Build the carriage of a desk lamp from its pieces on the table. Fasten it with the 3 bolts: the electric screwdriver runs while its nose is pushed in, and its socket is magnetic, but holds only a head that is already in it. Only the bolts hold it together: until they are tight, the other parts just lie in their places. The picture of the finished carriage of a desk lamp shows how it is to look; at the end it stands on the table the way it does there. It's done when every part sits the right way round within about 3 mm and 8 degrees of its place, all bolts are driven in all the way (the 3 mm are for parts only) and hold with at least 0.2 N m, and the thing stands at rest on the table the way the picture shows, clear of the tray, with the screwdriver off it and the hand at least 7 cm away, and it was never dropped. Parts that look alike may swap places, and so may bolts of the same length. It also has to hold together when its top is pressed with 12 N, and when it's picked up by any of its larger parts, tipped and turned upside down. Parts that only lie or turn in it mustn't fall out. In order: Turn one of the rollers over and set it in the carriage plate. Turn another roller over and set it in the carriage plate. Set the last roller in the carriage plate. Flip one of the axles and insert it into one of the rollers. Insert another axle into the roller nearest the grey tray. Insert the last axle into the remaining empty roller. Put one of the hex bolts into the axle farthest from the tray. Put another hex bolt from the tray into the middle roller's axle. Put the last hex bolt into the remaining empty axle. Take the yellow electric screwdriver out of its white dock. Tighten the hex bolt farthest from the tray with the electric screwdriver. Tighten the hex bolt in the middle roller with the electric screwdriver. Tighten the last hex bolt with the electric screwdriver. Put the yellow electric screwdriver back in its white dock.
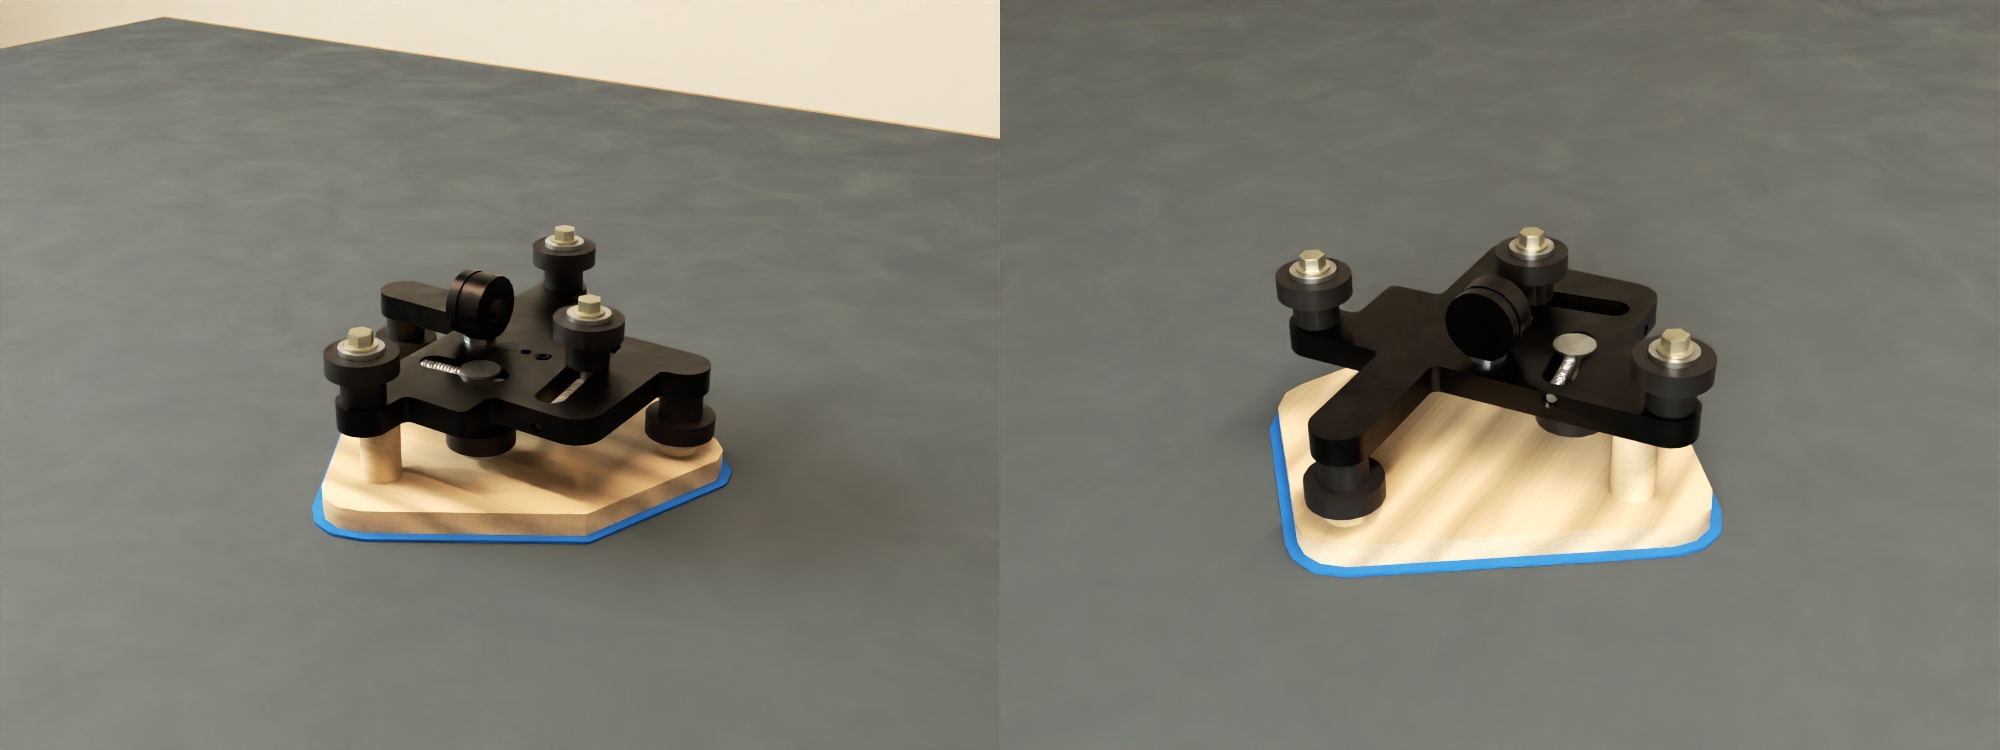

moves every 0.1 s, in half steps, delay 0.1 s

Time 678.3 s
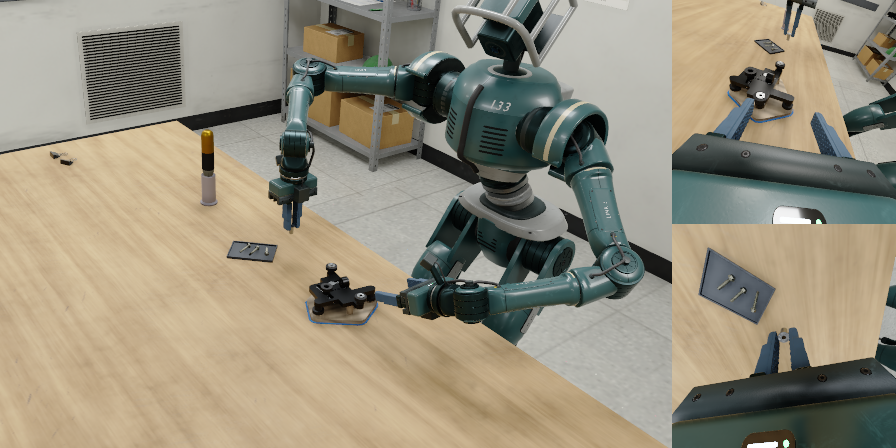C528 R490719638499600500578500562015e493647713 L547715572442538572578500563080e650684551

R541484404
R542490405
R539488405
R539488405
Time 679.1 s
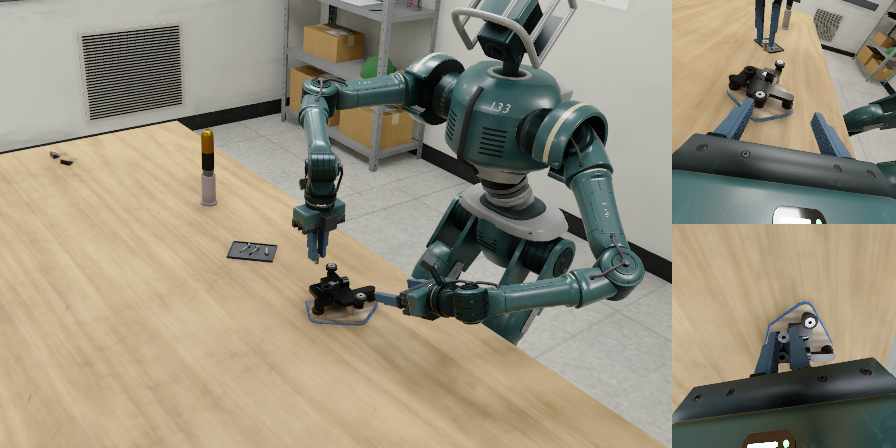C528 R506714597500600500578500562015e501647673 L547715572442538572578499563080e651685551

R528502435
R517510456
R509512473
R503512489
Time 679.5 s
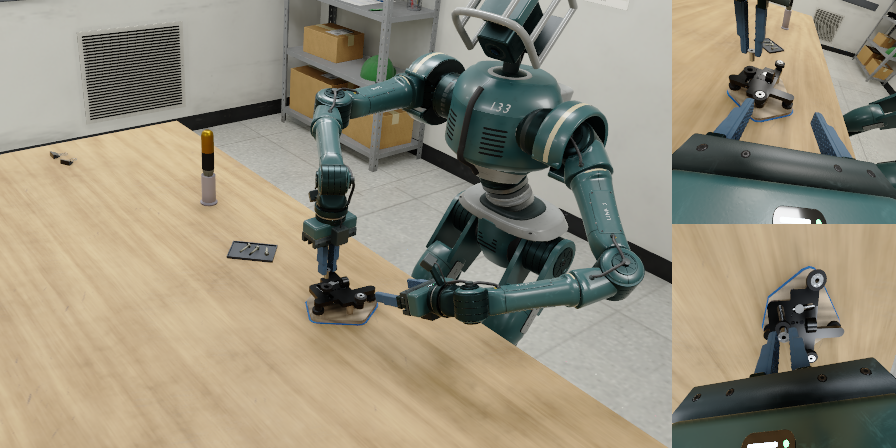C528 R511715585500600500578500562015e509649660 L547715572442538572578499563080e651685551

R500508496
R500506500
R500504500
hold
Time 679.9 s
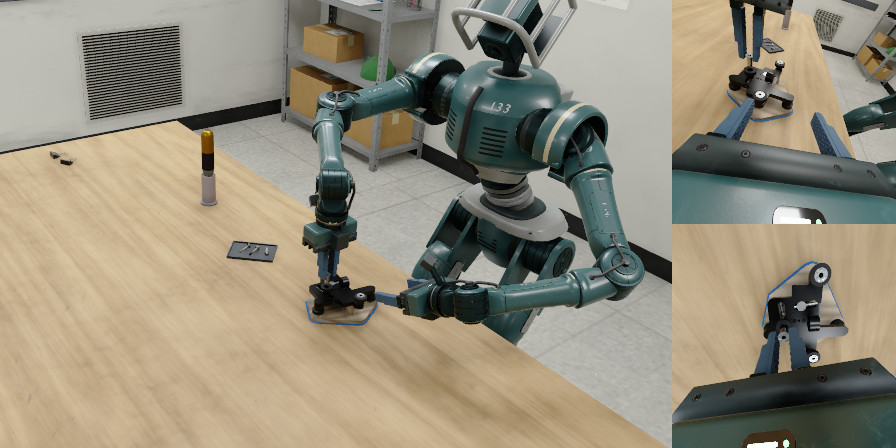C528 R511717584499600500578501562015e510650658 L547715572442538572578499563080e651685551

hold
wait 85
R500500500500500500490
R502502499
R502504499
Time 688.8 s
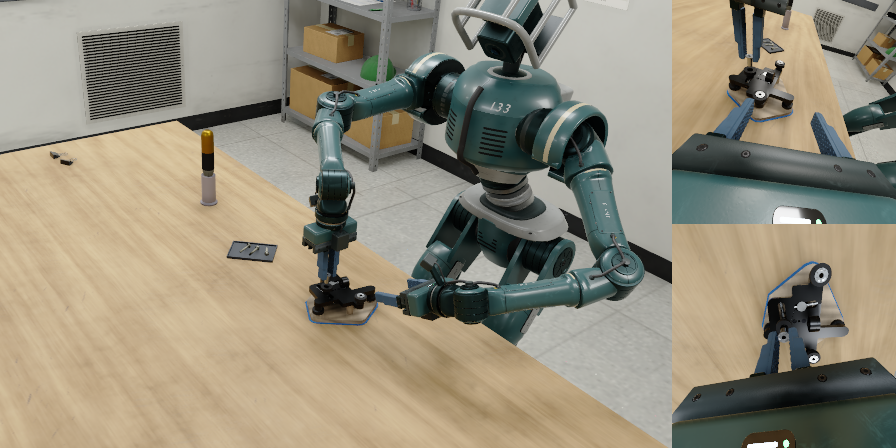C528 R511717584499600500578501562015e510650658 L547715572442538572578499563080e651685551

R502506499
R500508500
R500510500
R500508500
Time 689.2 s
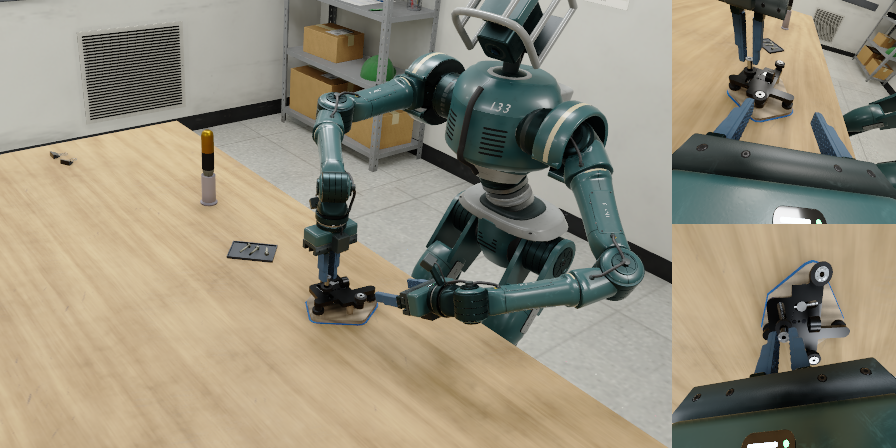C528 R512718584499600500578501562015e511651658 L547715572442538572578499563080e651685551

R500508500
R500508500
R500510500
R502510499
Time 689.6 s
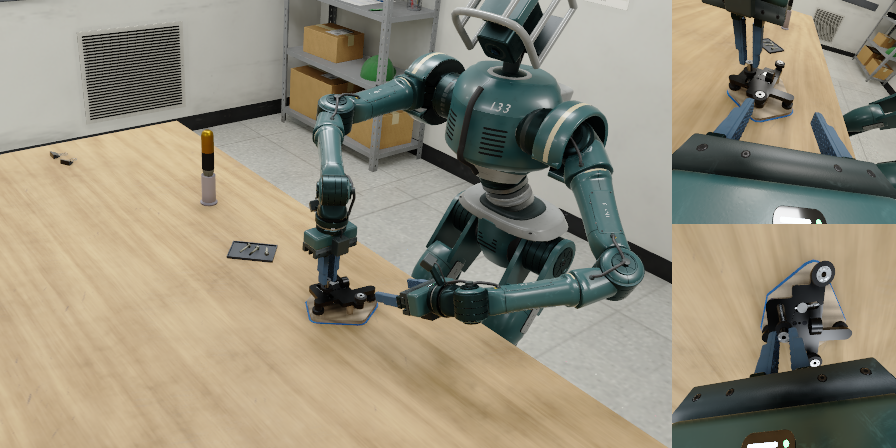C528 R512720584499600500578501562015e511652658 L547715572442538572578499563080e651685551

R502512499
R500512500
R500510500
hold
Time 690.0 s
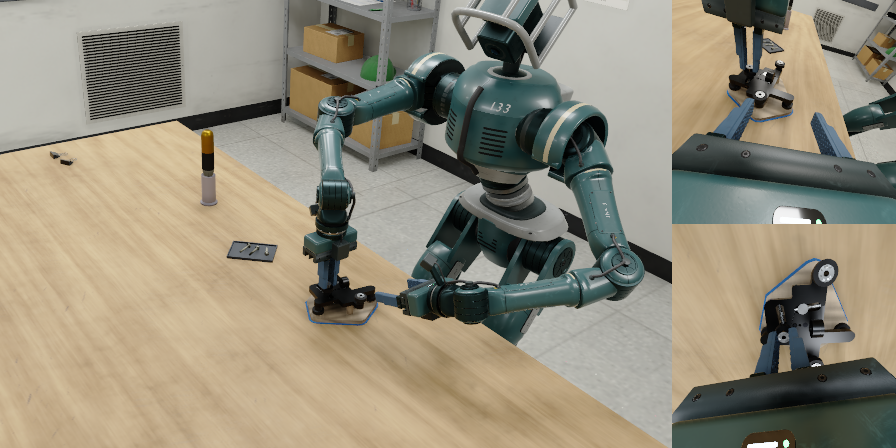C528 R512722584499600500578501562015e511653658 L547715572442538572578499563080e651685551

hold
hold
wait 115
R500500500500500500514
R500500500500500500513
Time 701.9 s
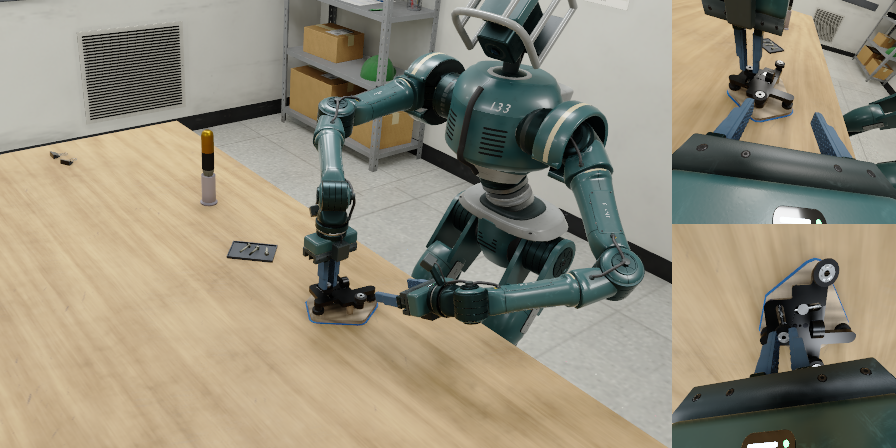C528 R512723584499600500578501562015e511653658 L547715572442538572578499563080e651685551

hold
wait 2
R500496500
R500490500500498500500
R498482501500494500500
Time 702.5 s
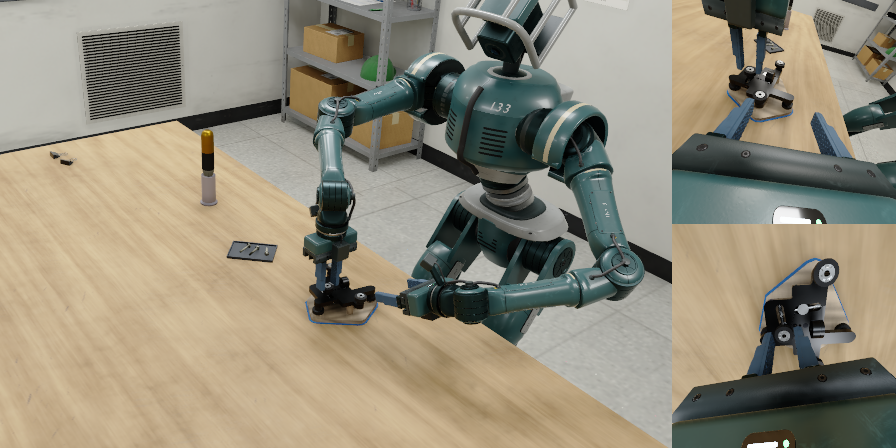C528 R512722584499600500578501562028e511653658 L547715572442538572578499563080e651685551

R498478504500486500500
R494478509500478500500
R486482516500472500500
R478488525500466500500
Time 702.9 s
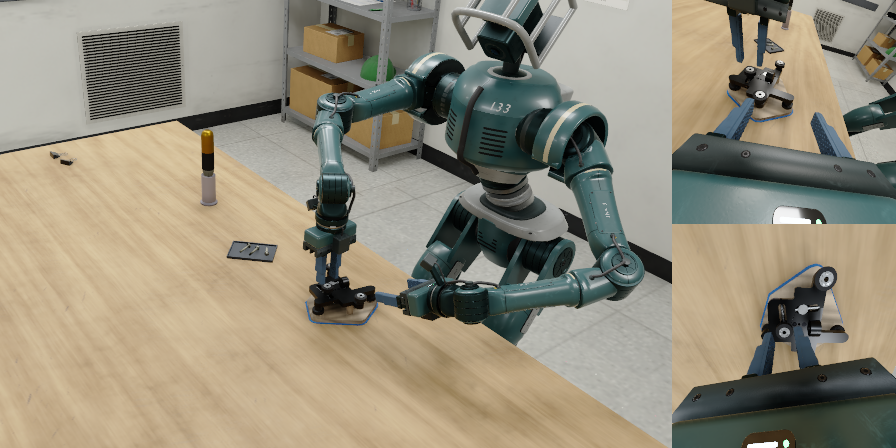C528 R511718585499600500572501570028e510651659 L547715572442538572578499563080e651685551

R469496534500462500500
R464504541500460500500
R463508547502460499500
R464510548502462499500
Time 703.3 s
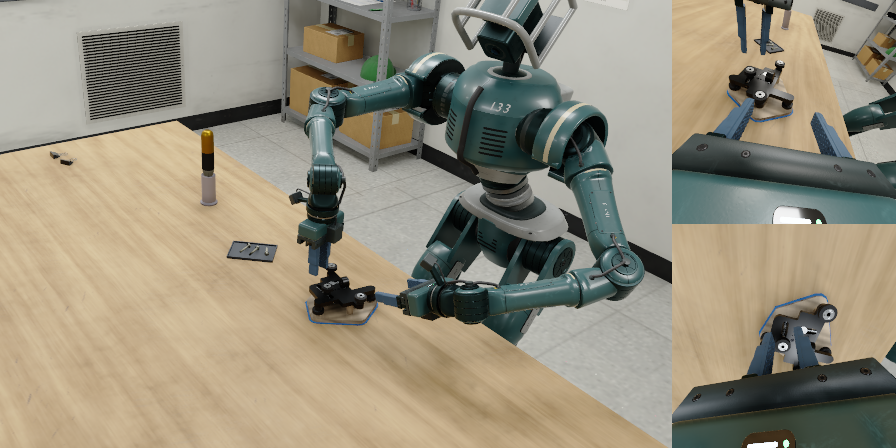C528 R505717592499600499551501586028e505650666 L547715572442538572578499563080e651685551

R461510548501462502500
R460510546501460502500
R460510546500460500500
R460510546500462500500
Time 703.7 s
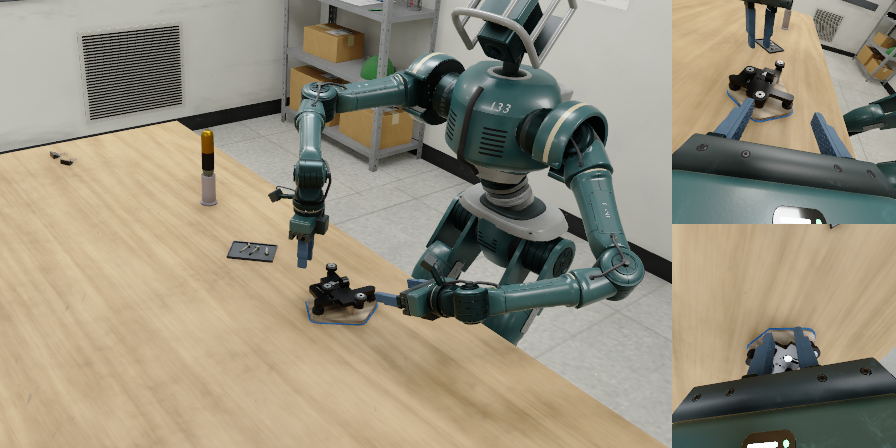C528 R497719602499600500524501597028e500650675 L547715572442538572578499563080e651685551

R461508548501462502500
R463508547501460502500
R462508545499460503500e486494542
R460510546499460503500
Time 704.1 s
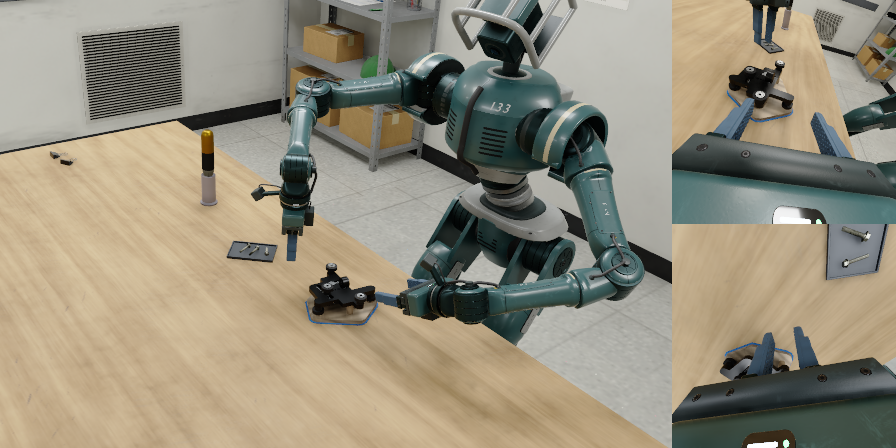C528 R489721612498600499496501600028e496650685 L547715572442538572578499563080e651685551

R460508546499462503500
R462508545499462503500
R460510546500462504500
R460510546499462506500
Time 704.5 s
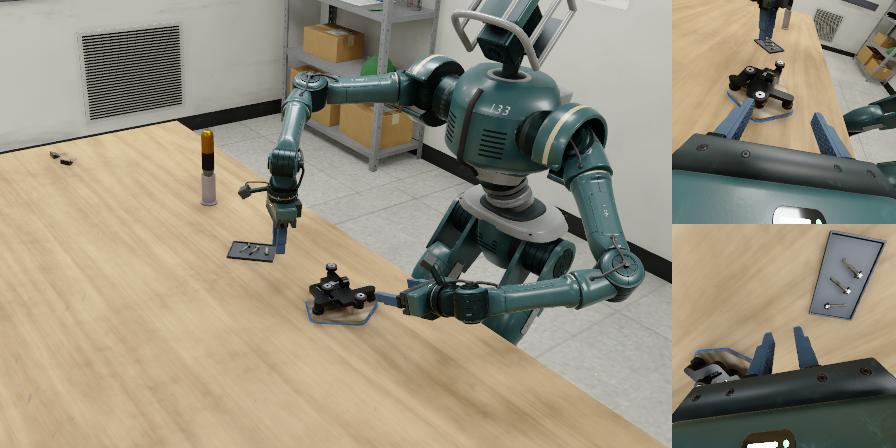C528 R481723621497600498468501595028e494650695 L547715572442538572578500563080e651685551

R461510548497460507500
R463510547497460507500
R462510545494462506500
R462510545493462507500
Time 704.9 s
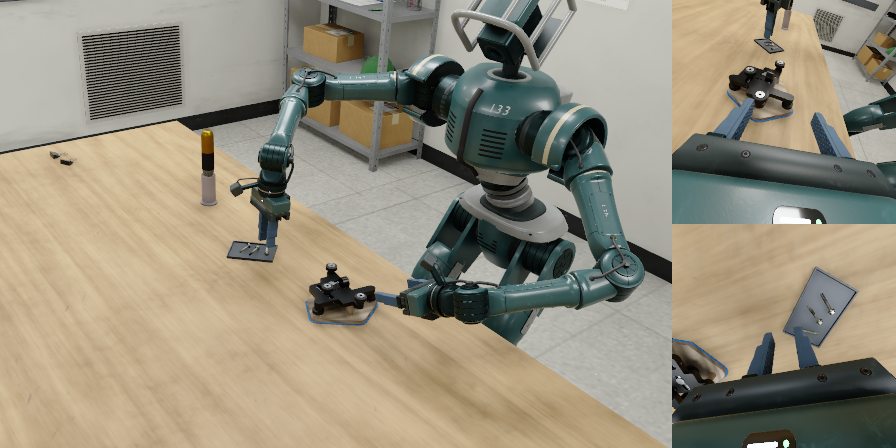C528 R473725631493600495442501581028e493651705 L547715572442538572578499563080e651685551

R463510547493464507500
R465510543493466507500
R467514537493470507500
R476518529494476506500
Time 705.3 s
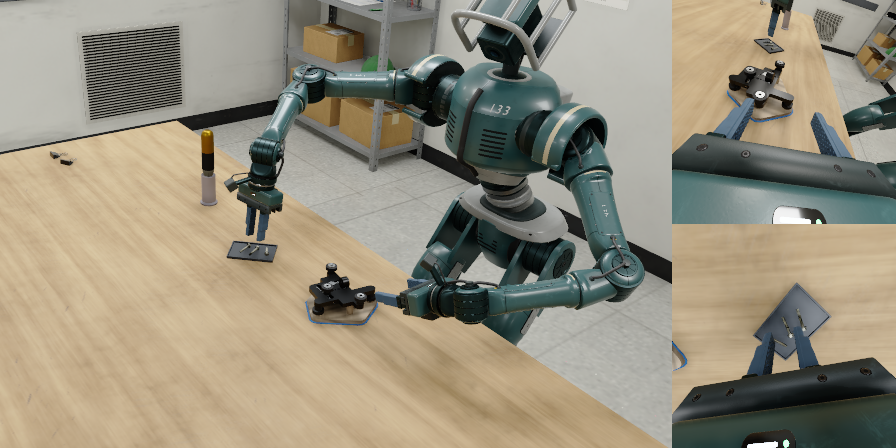C528 R465727641491599487423501563028e494652716 L547715572442538572578499563080e651686551

R484518520495484503500
R492516510497490502500
R496512505e501498502
hold
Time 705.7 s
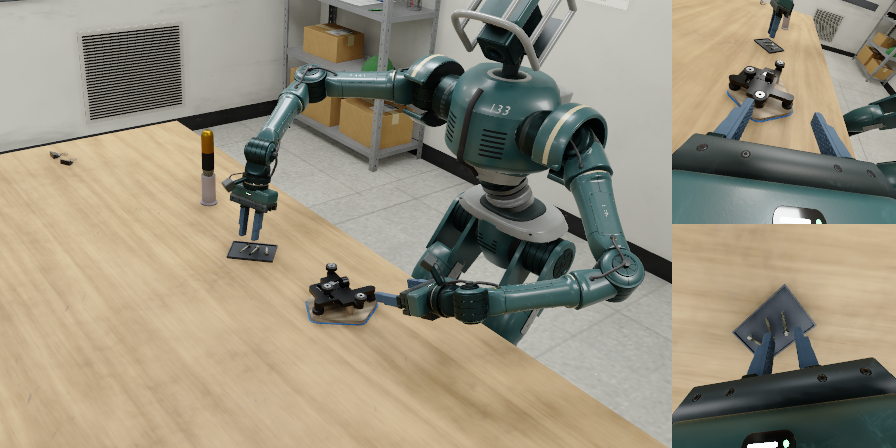C528 R461731645490598482415501552028e495654721 L547715572442538572578499563080e651686551

R500502500
hold
hold
R500500500
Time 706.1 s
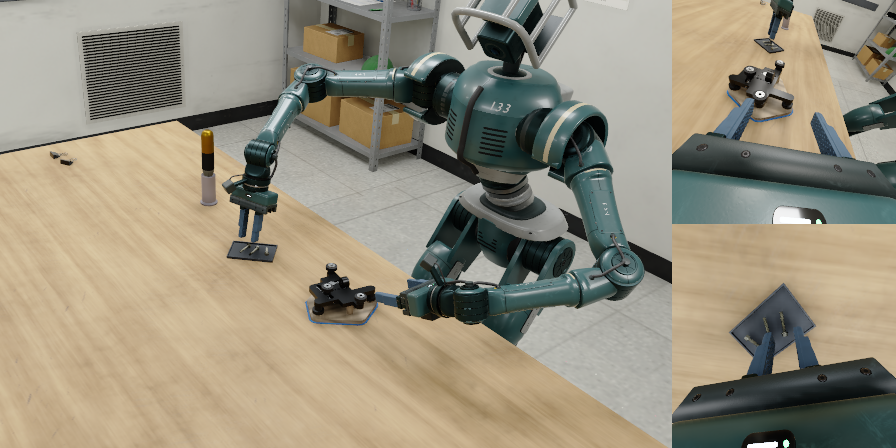C528 R461732645490598482415501552028e495653721 L547715572442538572578499563080e651685551

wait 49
R500500500500500500486
R500504500500502500500
R500508500500506500500
R500512500500508500500
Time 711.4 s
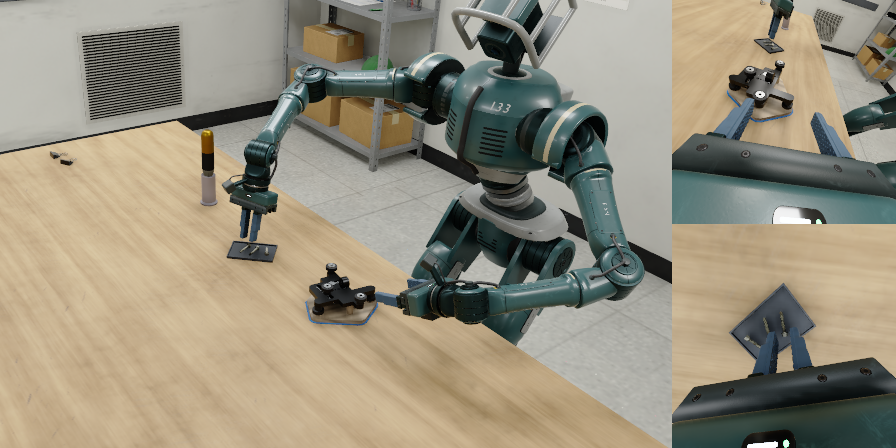C528 R461732645490598482415501553014e495653721 L547715572442538572578499563080e651685551

R500512500
R498512501
R498510501
R500508500
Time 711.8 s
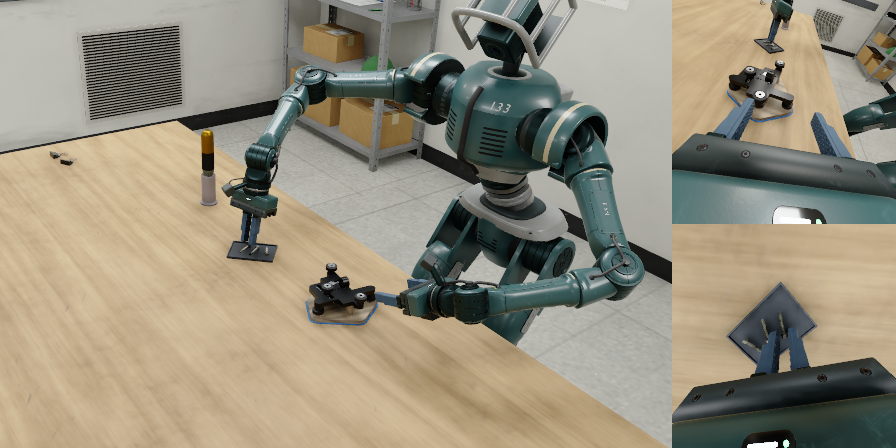C528 R461734646489598482417501556014e495654720 L547715572442538572578499563080e651685551

R500506500
R500506500
R500506500
R500506500
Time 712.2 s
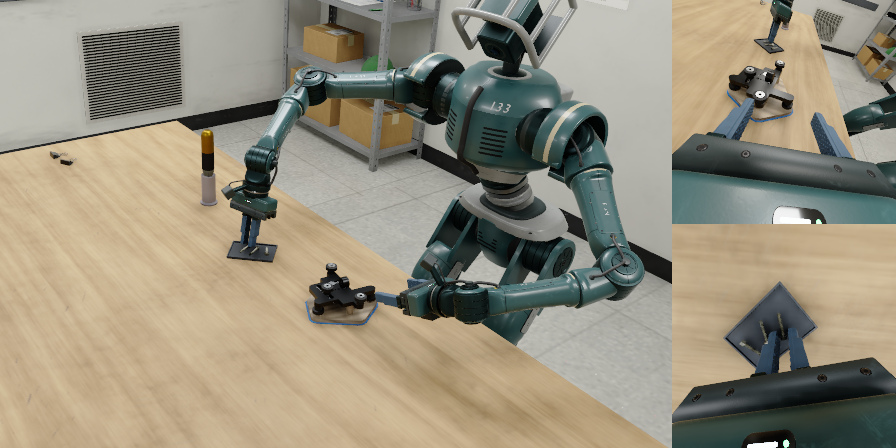C528 R461736646489598482417501556014e495655720 L547715572442538572578499563080e651685551

R500506500
R500506500
R500506500
R500506500
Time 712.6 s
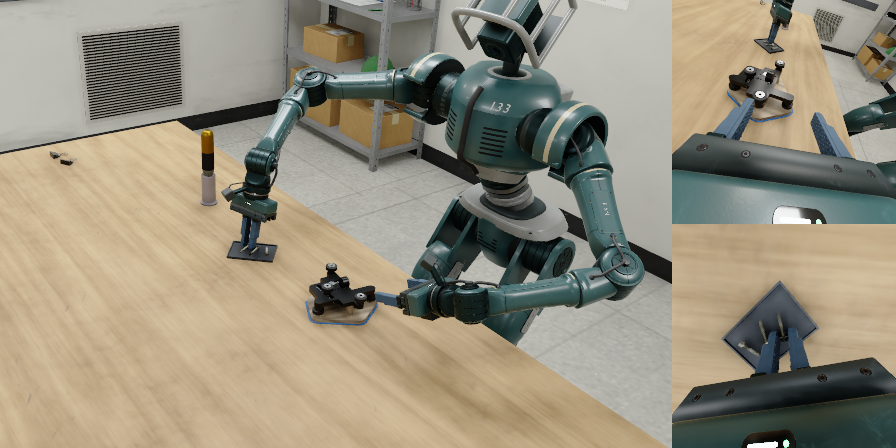C528 R461737645489598482417501556014e495655720 L547715572442538572578499563080e651685551

R500506500
R500500500
hold
hold
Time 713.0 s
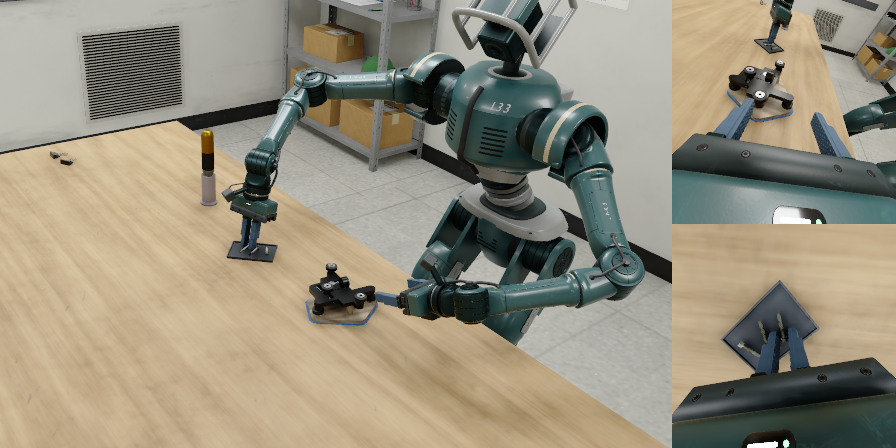C528 R461737645489598482417501555014e495656720 L547715572442538572578499563080e651685551

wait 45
R502500499500500500486
hold
R502500499
hold
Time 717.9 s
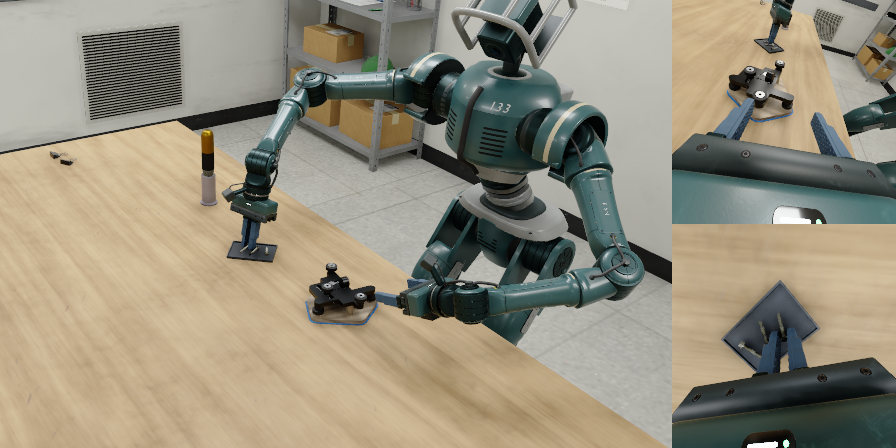C528 R461737645489598482417501556011e495656720 L547715572442538572578499563080e651685551

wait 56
R500498500500502500500
R500496500500506500500
R500490500500512500500
R500484500502520499500
